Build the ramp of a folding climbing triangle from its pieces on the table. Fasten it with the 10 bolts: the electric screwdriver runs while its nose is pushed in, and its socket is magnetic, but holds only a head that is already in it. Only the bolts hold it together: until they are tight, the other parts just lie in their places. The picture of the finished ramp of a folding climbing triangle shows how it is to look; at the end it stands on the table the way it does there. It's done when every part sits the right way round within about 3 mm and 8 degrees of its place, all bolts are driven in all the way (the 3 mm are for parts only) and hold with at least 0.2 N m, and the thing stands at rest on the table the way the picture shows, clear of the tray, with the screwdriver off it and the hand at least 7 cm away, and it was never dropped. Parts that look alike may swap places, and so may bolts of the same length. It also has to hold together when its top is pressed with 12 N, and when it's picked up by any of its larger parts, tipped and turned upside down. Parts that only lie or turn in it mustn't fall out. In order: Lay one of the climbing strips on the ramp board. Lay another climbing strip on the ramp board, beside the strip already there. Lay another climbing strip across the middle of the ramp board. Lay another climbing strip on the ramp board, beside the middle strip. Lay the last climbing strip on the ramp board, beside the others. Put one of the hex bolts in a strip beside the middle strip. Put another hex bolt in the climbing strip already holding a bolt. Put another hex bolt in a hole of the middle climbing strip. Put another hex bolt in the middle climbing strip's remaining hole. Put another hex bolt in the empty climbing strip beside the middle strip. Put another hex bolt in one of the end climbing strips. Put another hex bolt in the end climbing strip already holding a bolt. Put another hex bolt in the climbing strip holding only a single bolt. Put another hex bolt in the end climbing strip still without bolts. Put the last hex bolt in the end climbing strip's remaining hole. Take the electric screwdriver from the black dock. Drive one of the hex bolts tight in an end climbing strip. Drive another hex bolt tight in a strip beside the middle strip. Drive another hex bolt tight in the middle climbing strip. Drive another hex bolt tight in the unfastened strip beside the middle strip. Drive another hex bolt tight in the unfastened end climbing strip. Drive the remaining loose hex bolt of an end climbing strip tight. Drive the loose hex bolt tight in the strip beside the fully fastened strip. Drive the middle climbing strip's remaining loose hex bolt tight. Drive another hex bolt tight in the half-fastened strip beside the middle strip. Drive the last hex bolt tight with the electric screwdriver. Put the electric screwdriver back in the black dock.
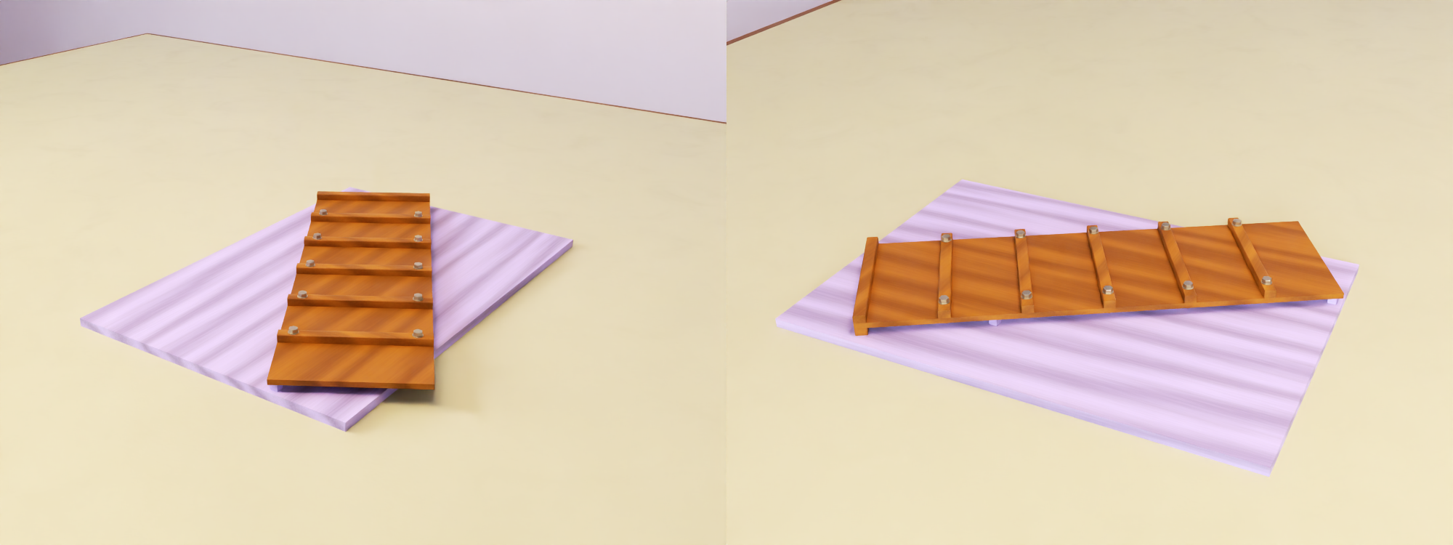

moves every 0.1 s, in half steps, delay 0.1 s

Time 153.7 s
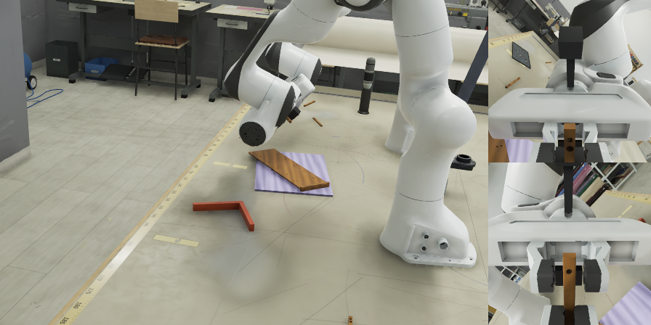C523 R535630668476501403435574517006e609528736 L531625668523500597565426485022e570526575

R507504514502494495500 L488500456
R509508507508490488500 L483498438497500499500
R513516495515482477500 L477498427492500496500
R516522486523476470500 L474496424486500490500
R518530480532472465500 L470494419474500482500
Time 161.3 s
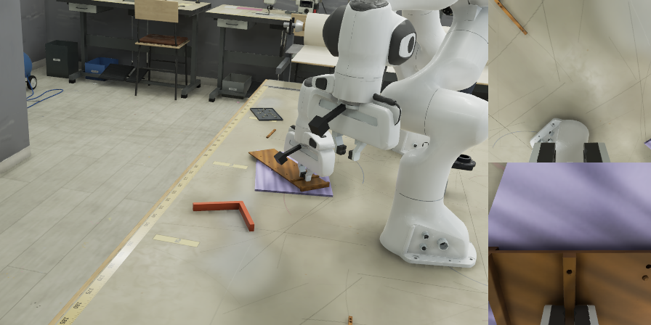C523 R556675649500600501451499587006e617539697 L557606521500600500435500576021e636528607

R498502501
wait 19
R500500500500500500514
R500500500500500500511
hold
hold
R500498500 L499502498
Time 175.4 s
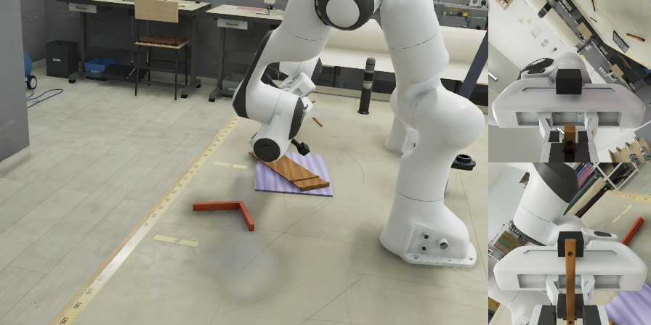C523 R536630673477500403434574516020e609527737 L539635667523500597434574516007e561532566

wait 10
R499502498
R498502494
R498502488
R496500484
R497500482
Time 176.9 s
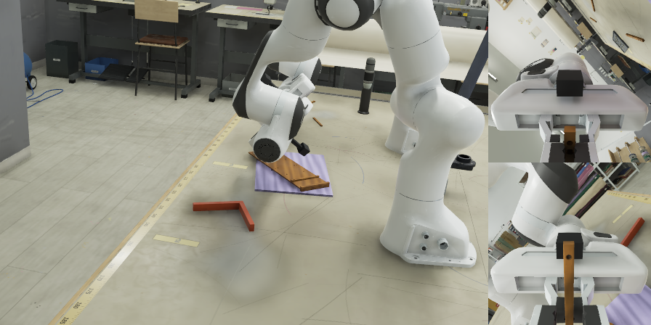C523 R536630671477500403434574516020e608528736 L539635667523500597434574516007e561532566

R496498484499500503500
R498498488
R498500494
R499500496
R499500498
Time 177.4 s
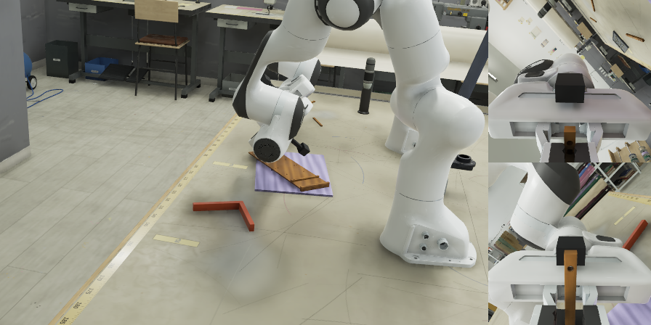C523 R535630668477500403434573515020e608528736 L539635667523500597434574516007e561532566

R499498498
R500498500500500500480
hold
hold
hold
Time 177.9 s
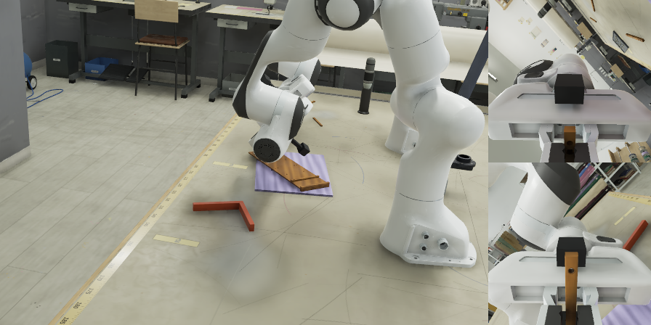C523 R535630668477500403434573515007e608528736 L539635667523500597434574516007e561532566

hold
hold
R500500500
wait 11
L500500500500500500515
hold
hold
hold
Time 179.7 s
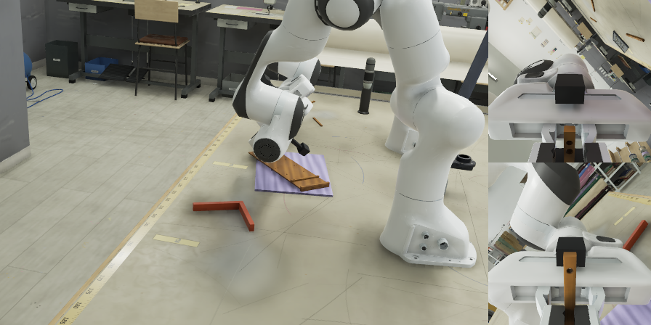C523 R535630668477500403434573515006e608528736 L539635667523500597434574516022e561532566

R501500504 L499500496
R503500514 L495500487
R505502519503498497500 L491500469
R506506515508492493500 L486500445
R510510503514486486500 L482500430502500506500
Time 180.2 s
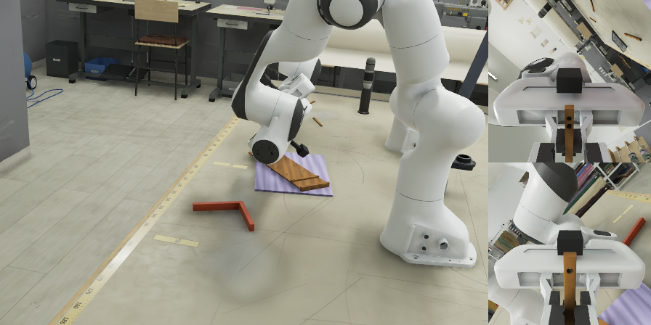C523 R536631671479503402435574516006e609528736 L538635661523500597434574516022e563531564

R511518494523478476500 L478498429504500518500
R513524489534474470500 L476496436507502531500
R515530490545472466500 L473494440511502547500
R517534489551472466500 L471492440514500559500e511496472
R517538487557474470500 L471492438516500565500
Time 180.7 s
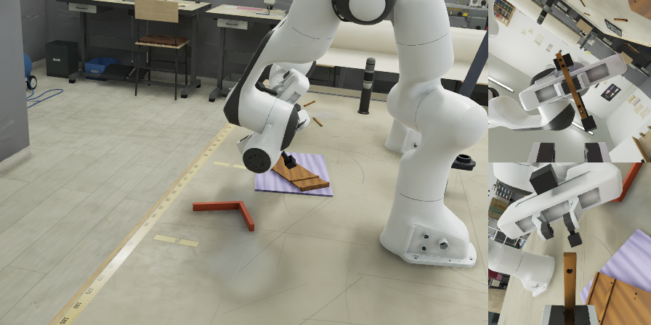C523 R540637669507536407453583529006e611527733 L531634644523500597414546520022e566529558

R516540486561478475500e508502463 L474492435516502567500
R517540487566482482500 L475494433516502566500
R519542487570484489500 L477494432516500566500
R519542487571488497500 L479494431516500566500
R518544485572492503500 L480494429514500567503
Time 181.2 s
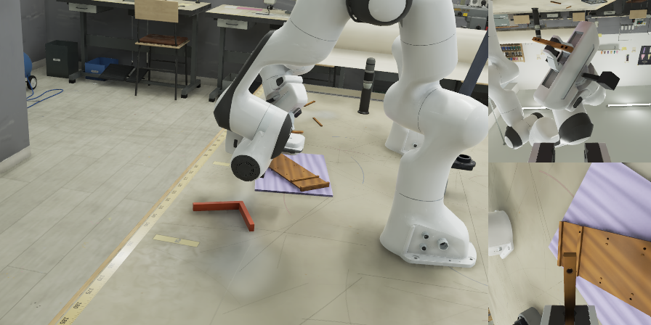C523 R545648666527579445458561567006e613528724 L524632626523500597404483523022e569528551

R515546484571496512500 L481496426516500566500
R517550483567498520500 L483496427516502565500
R520554480558500530500 L486494435513502557496
R521558482545500534500 L490492446510500545500
R517560483526500531500 L495496463509500531500
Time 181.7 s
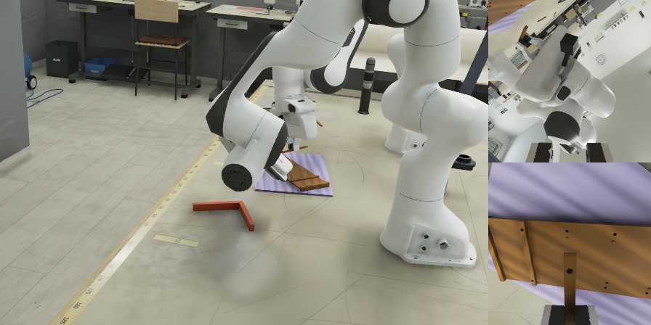C523 R549661662510599495452509588006e617531709 L521630608523501597428432517021e572528545

R511558489511500524500 L499498479504500518500
R507552497
R504538499 L499498496
R500526500 L500500500
R500514500
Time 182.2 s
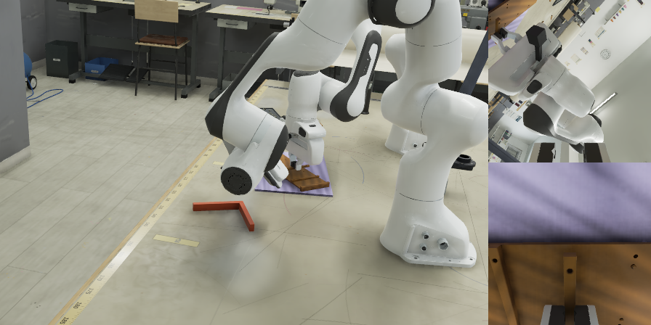C523 R550673661500600500452499588006e615537702 L521629605523500597434427516021e572528544

R500506500501500502500
hold
hold
hold
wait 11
R502504499499500498500
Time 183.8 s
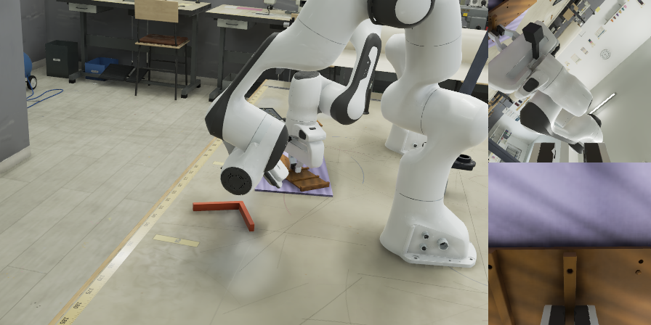C523 R550674661499600501452499588006e615537702 L521629605523500597434427516021e572529544

R502506499497500499500
R502506499
hold
R500502500
R498502501
R500504500
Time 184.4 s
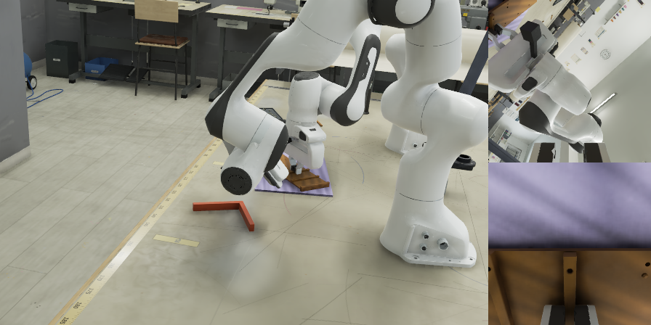C523 R550675660499600500452500588006e614538702 L521629605523500597434427516021e572528544

hold
R499504498
R499504498
Re504504492
hold
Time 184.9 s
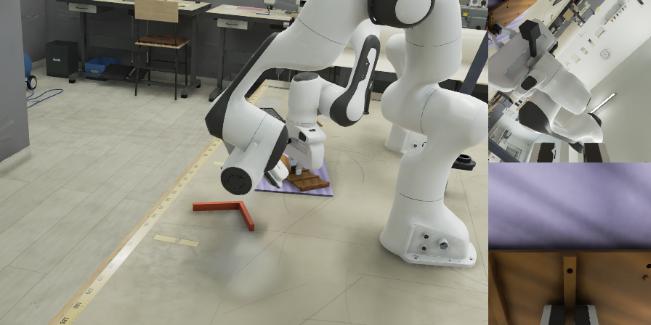C523 R550675660500600500452500588006e614538701 L521629605523500597434427516021e572528544

hold
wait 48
R500500500500500500514
R502500499500500500511
hold
hold
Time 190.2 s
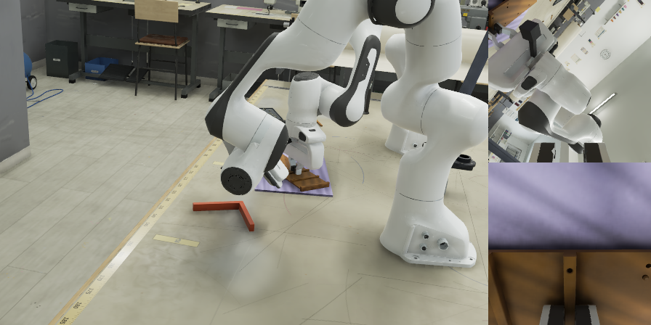C523 R550675660499600500452500588020e615538701 L521629605523500597434427516021e572528544

hold
R500492500
R501484502
R500466504
R501450508500498500500
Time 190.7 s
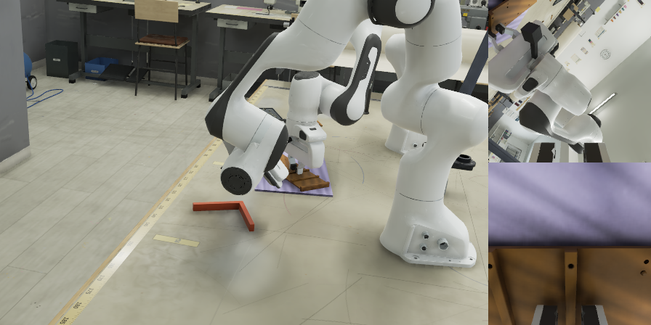C523 R551673661499600500452500588017e616536702 L521629605523500597434427516021e572529544

R503452525
R506470545502496499500
R510490573501496497500
R513498591499494498500
R513502604500492500500
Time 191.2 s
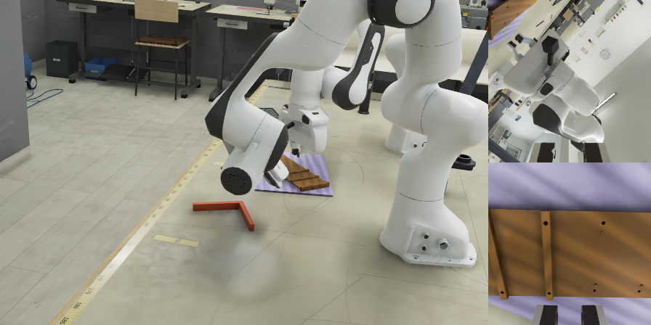C523 R552665672500600500449500586017e620528712 L521629605523500597434427516021e572529544

R514500606500492500500
R515500608502492499500
R515500608502492499500
R513500610502494499500
R512500611500494500500
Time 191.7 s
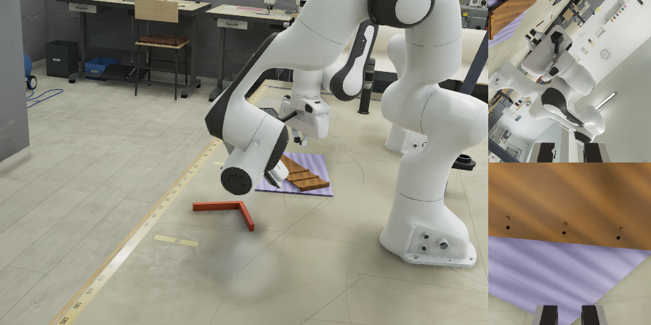C523 R556665701499600500442500582017e622523724 L521629605523500597434427516021e572529544

R513502608500492500500
R515500608502492499500
R515502610501494497500
R513502610500494500504
R515502610502494499500
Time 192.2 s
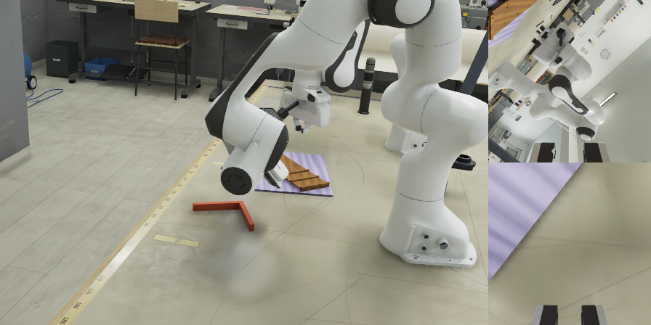C523 R560665730500600499436500577017e623520735 L521629605523500597434427516021e572529544

R516500607502494499497
R515502608502492499500
R518502611500492500500e497500527
R516502611500494500500
R513502608502494499500
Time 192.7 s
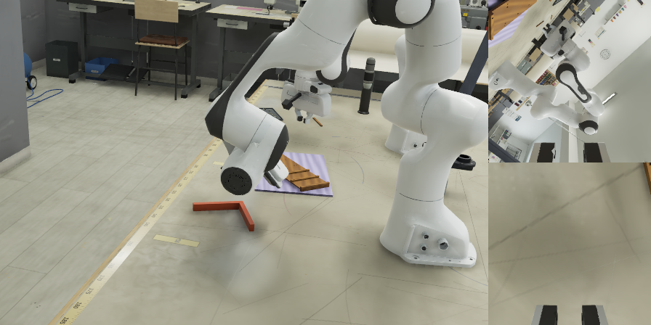C523 R564665759500600499431500572018e623520744 L521629605523500597434427516021e572528544

R513502608502494499500
R516500611502494499500
R516500611502492499500
R514502612502492499500
R513502610500494500500
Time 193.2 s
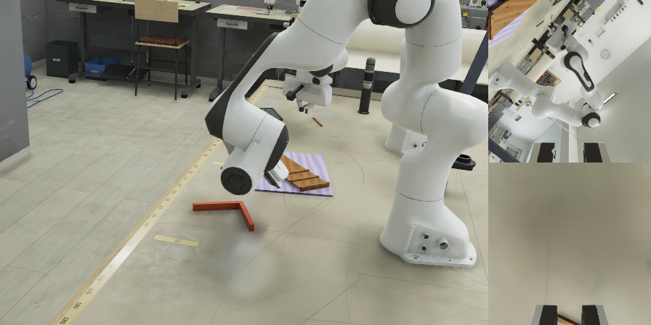C523 R568665788500600500425500566018e620522753 L521629605523500597434427516021e572528544

R515500610501494502504
R517498609503494501500
R516500607502494499500
R515500608500494500497
R517502609500492500500e480522537
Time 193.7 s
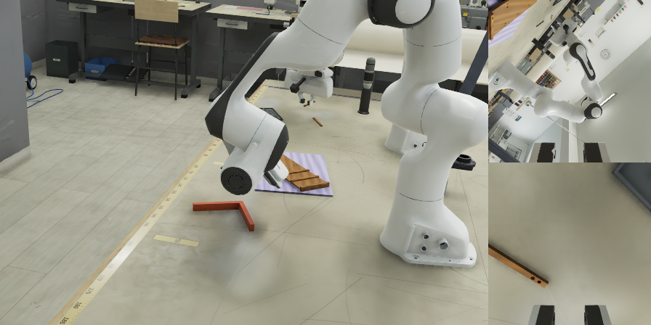C523 R572665817500600500421500561022e617526764 L521629605523500597434427516021e572528545

R516500611503492501500
R512500611502494499500
R513500608500494500500
R513502598500492500500
R512510577
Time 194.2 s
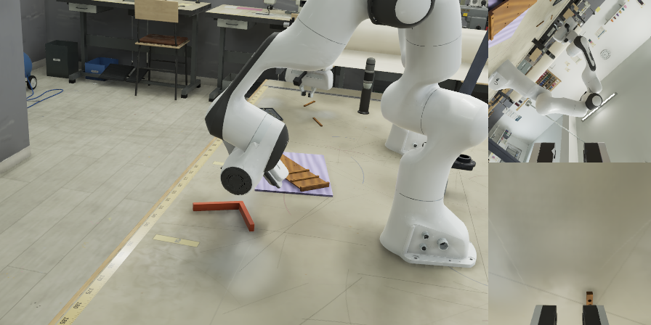C523 R576665846501600499417501555019e613533775 L521629605523500597434427516021e572528544

R505522554503498501500
R503534531503498501500
R500542513
R501536502
R499524498
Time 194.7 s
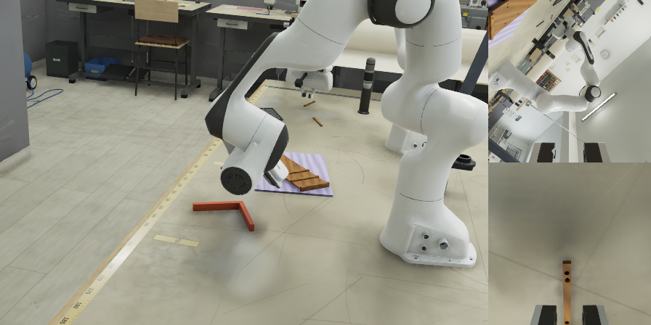C523 R577673856501600500415501553019e609540783 L521629605523500597434427516021e572528545

R500510500
hold
hold
hold
hold
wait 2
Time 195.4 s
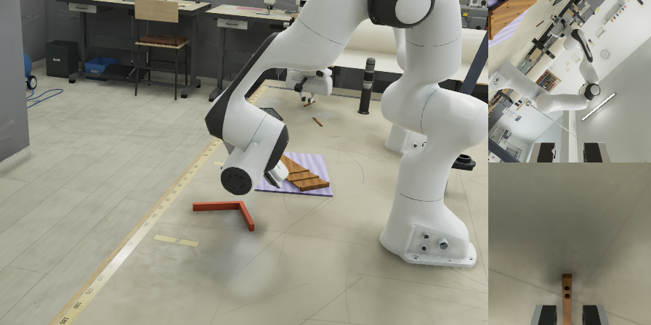C523 R577675856500600500415500553019e609540783 L521629605523500597434427516021e572528544

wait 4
R500504500
R501508497
R501512497
R502514499
R503512501
R502508499
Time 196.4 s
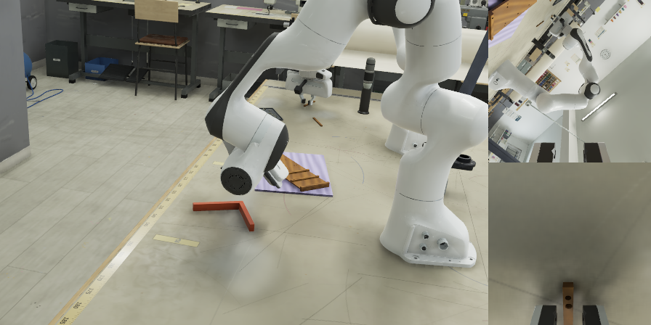C523 R578678856500600500415500553019e608542785 L521629605523500597434427516021e572528544

R502504499
R502504499
hold
hold
R500500500500500500481
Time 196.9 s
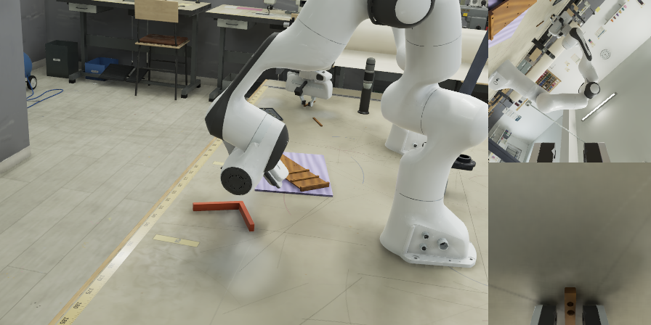C523 R578679856500600500415500553019e608542785 L521629605523500597434427516021e572528544

hold
hold
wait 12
R500498500
R500490500 L501500508
R501478502 L501500521
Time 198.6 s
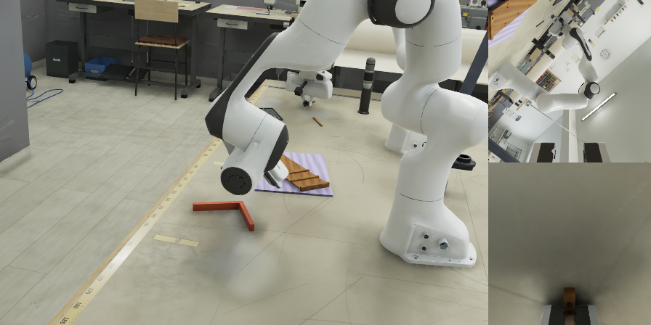C523 R578679856500600500415500553007e608542785 L521629605523500597434427516021e572528545

R502460499 L503498544
R500444494498502501500e517466470 L506498562
R492440479494508502500 L512498583e493498522
R487452460487514500500 L517500596
R483466436481522501500 L519498602
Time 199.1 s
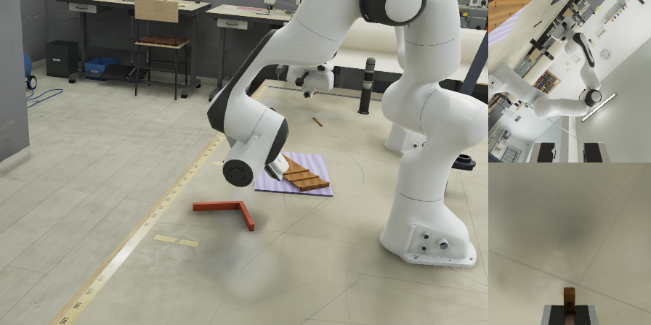C523 R577667853499600498418500557007e613534778 L522629621523500597434427516021e570528550

R477478415477528502500 L518496600
R473482404473532502500 L520498599
R472482395470534500500 L523500600
R473482393468534499500 L525502602
R473484393467534497500 L525502602
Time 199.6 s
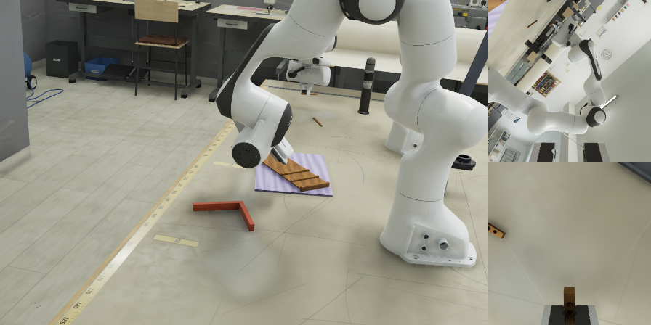C523 R571661829494597477437514576007e618527770 L528629647523500597434427516021e567529558

R471484393466534494500 L526502599e475516524
R471480393467534493500 L527500596
R471480393467532491500 L526500586
R473482393467530491500 L524500574
R473482393466530489500 L515500552
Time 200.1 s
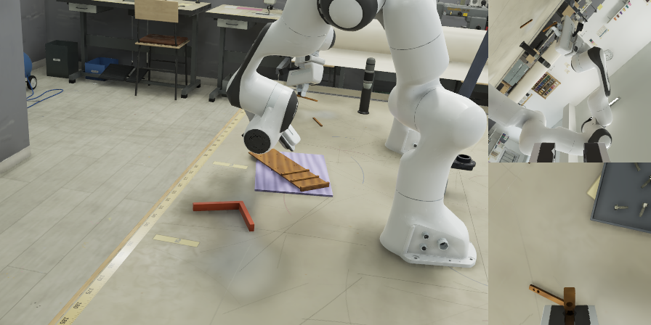C523 R564656801489587452464541584007e622523764 L534629672523500597434427516021e560533565

R474480397465530487500 L512500532
R472480395465528485500 L505500513
R472480395464526484500
R472482395464526484500
R472482397465526481500 L498500501
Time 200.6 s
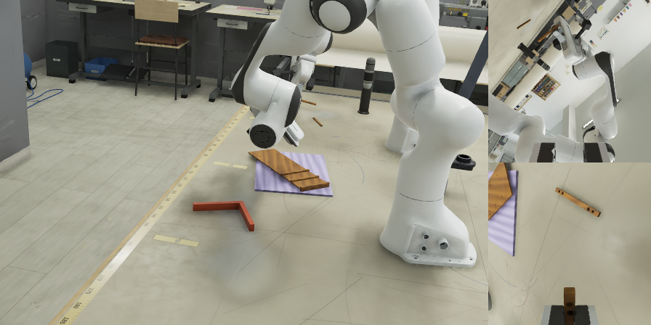C523 R556651773484571431493569572007e623522760 L537629678523500597434427516021e559534567

R472480395464524479500
R472480395464522479500
R471480393464520479500
R473482393464518477500
R475480392463516475500
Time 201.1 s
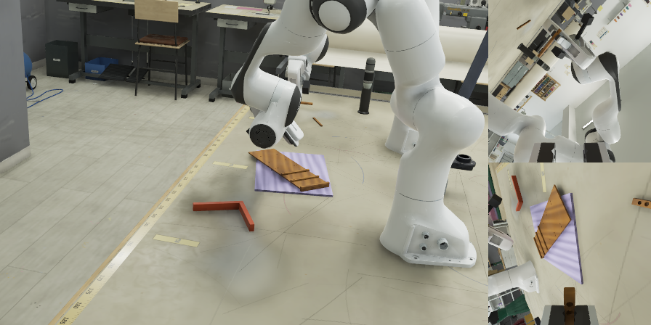C523 R549645745481550416521586546007e620522756 L536629678523500597434427516021e559534567

R475480392463516475500
R473480395463514475500
R473482399462512474500
R474482401462510474500
R474480401464510473500
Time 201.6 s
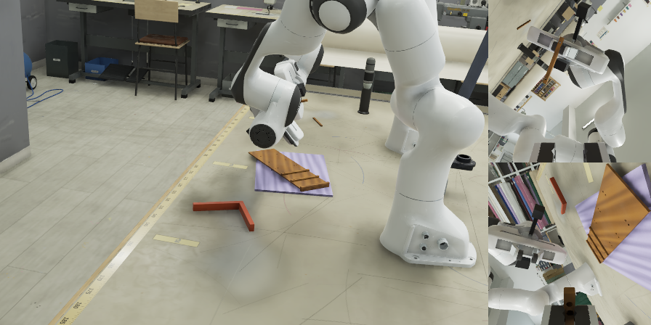C523 R542640718479525406547587512007e613525753 L536629678523500597434427516021e559534567

R474482401465508475500e466518478
R474482403467504476500
R479486414473502480500
R482488428482502485500
R485494442488502492500
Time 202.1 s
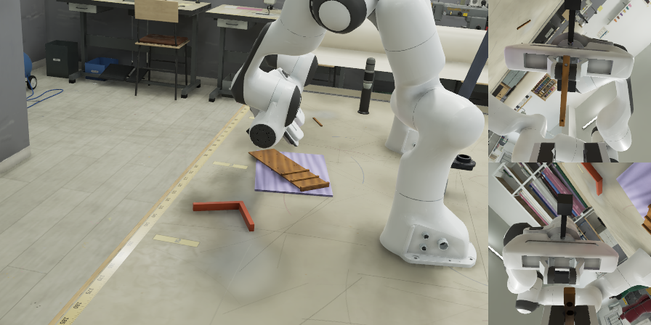C523 R536635693478503403565575487007e606530748 L536629678523500597434427516021e559534567

R489498453
R492502467
R494502479
R497502491
hold
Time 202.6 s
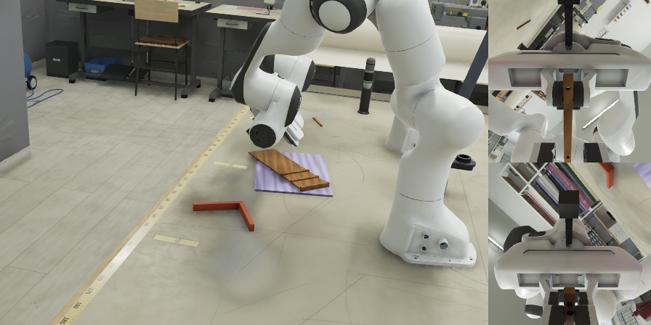C523 R533635684477500403566573484007e604531745 L536629678523500597434427516021e559534567

hold
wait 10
L501502502
L501504508
L501504515501502502500
L503502518
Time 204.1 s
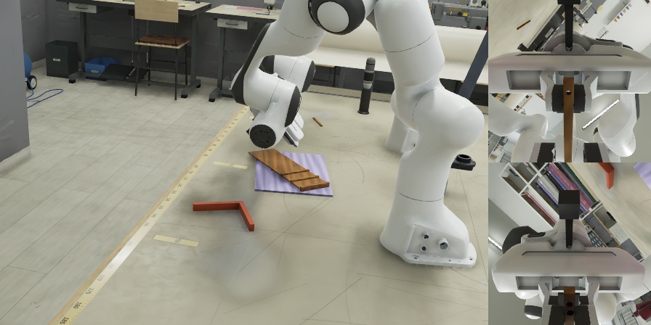C523 R533635684477500403566573484007e604531745 L537630680523500597434426516021e558535568

L504500518
L505500513
L501500508
L501500504
L501500504
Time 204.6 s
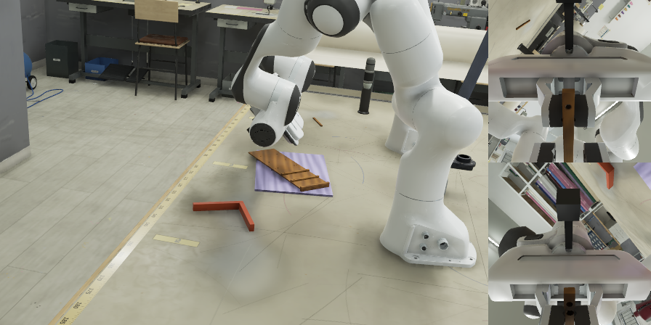C523 R533635684477500403566573484007e604531745 L537630683523500597434426516021e557536569

hold
L501500502
L500500500500500500479
hold
hold
hold
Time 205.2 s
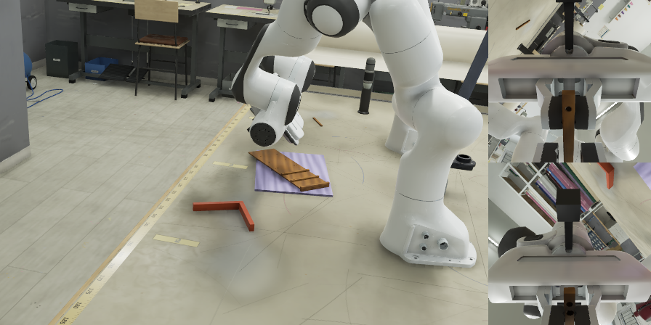C523 R533635684477500403566573484007e604531745 L537630683524500597435426516007e557536569

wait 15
R502500499500500500515
hold
hold
hold
hold
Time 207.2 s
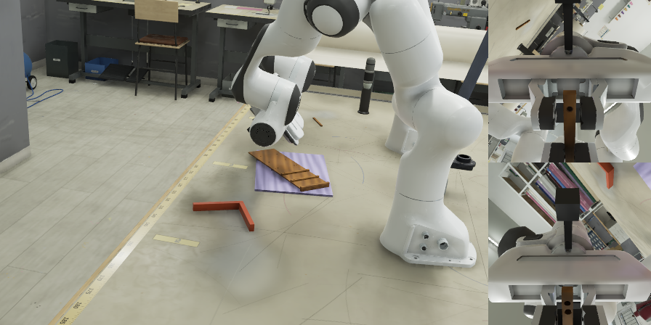C523 R534635684477500403566573484022e604531745 L537630683523500597434426516007e557536569

hold
R500500506 L500500496
R504498516 L499500485
R507498531 L497502480497502499500
R511500552502500499500 L498506484490508495500
R508500567505500496500 L502514489479516489500
